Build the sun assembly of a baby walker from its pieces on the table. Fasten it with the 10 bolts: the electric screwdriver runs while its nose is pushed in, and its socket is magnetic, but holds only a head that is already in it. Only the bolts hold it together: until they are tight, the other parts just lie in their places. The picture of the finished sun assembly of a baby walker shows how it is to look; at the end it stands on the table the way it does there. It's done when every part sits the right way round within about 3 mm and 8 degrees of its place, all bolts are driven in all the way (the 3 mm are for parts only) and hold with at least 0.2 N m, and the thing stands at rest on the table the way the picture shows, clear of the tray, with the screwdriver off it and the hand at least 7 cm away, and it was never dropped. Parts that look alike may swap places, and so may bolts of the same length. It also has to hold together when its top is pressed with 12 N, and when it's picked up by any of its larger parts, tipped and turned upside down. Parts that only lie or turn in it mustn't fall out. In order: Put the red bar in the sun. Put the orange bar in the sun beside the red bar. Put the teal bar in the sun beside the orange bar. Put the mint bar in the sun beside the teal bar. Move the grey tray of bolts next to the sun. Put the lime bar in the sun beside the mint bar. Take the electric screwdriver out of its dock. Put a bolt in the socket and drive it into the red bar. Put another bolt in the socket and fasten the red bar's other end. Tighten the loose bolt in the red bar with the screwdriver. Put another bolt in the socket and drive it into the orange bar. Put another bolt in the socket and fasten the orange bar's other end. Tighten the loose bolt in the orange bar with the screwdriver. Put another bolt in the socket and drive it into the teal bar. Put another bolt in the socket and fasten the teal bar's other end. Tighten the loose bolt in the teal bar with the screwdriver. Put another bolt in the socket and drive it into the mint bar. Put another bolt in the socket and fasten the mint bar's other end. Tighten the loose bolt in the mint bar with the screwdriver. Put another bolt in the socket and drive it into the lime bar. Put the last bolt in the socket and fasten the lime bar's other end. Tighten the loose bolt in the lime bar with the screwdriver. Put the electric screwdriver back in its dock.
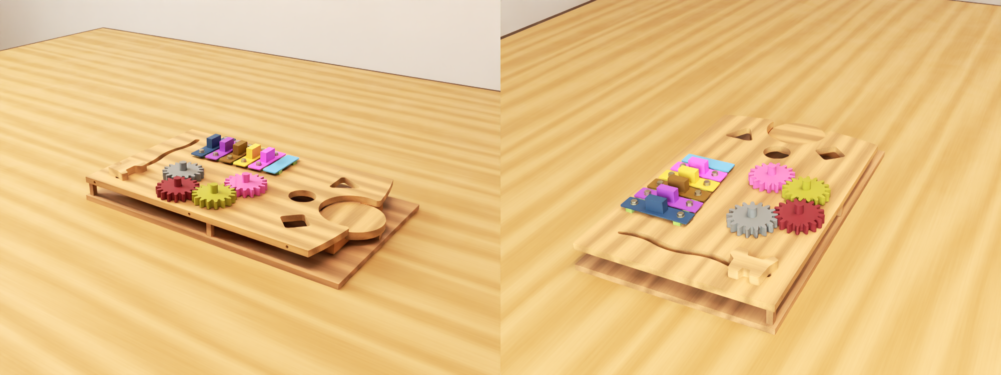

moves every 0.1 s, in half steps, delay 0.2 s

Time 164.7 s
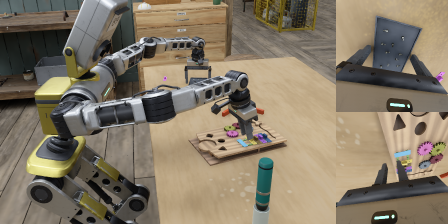C526 R560653511524597508465500594026e487601466 L531673692500600500401500515102e468612657

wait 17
L500496500
L500478500
L501458496
L501438474
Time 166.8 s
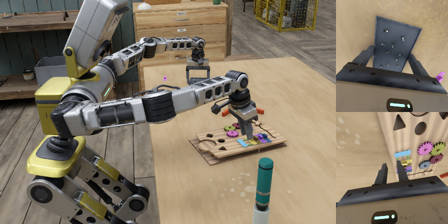C526 R560653511524597508465500594026e487601466 L531672692500600500401500515096e468611657

L499430446
L496440422
L494456404
L494468394e474488512
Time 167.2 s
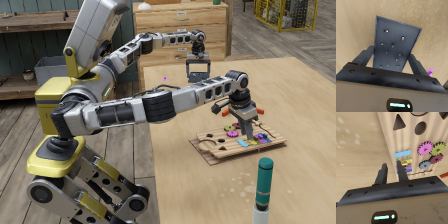C526 R560653511524597508465500594026e487601466 L531660681500600500401500515096e462606660

L496474393
L497480391
L498484390
L500486388e514482491
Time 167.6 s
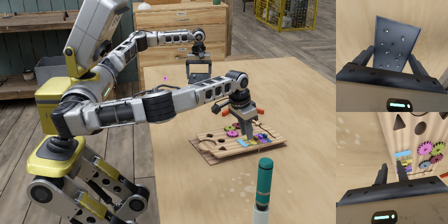C526 R560653511524597508465500594026e487601466 L530655658500600500401500515096e458604662

L497490388
L494492388
L494494388
L494498388e534478471
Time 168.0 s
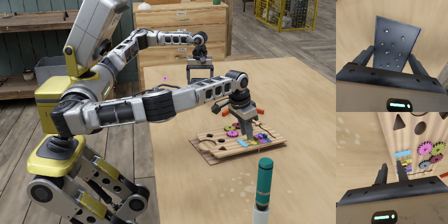C526 R560653511524597508465500594026e487600466 L529654634500600500401500515096e461601660

L491504389
L491506389
L493506387
L493510390e549478450
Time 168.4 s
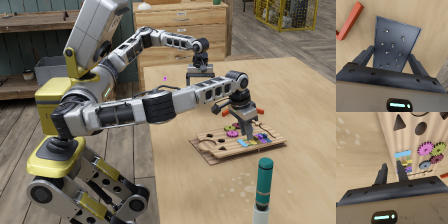C526 R560653511524597508465500594026e487601466 L527656610501600500401501515096e469597653

L493516396
L494524410
L497532428
L498540453
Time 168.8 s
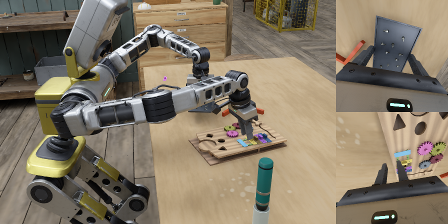C526 R560653511524597508465500594026e487601466 L526661587500600500401500515096e480594642

L498542475e519510482
L498534490
L498520499
L500510500
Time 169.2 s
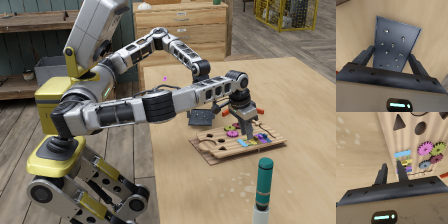C526 R560653511524597508465500594026e487600466 L525670580500600499401501515096e484597637

L502502501
L500498500
L500498500
L500498500
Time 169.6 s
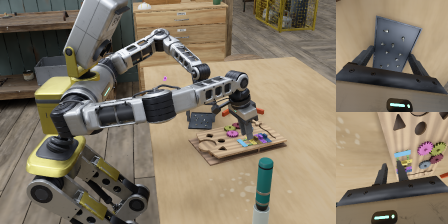C526 R560653511524597508465500594026e487600466 L526672580500600499401500515096e485598637

hold
hold
hold
hold
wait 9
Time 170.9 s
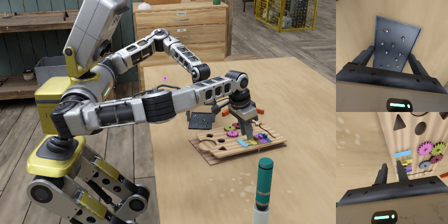C526 R560653511524597508465500594026e487600466 L526673580500600499401500515096e485598637

hold
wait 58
L500502500500500500514
hold
hold
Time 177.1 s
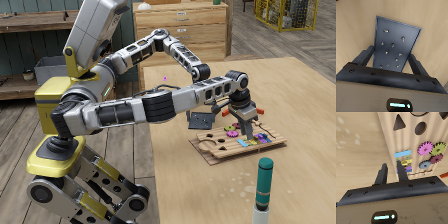C526 R560653511524597508465500594026e487600466 L526673580500600499401500515097e485598637

hold
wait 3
L500486500
L499468502
L496460507500490497500
